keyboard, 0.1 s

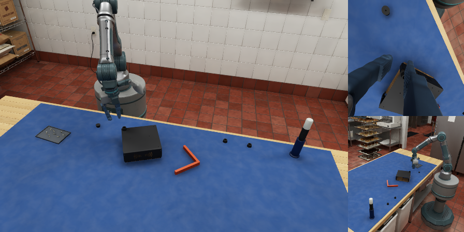R -260 755 1020, 7 100 6, 89 -9 44, 30. Base. Camera 884, 2 59 81, 100 -3 0

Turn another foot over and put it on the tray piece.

> a12 r1 w8 e6 j1
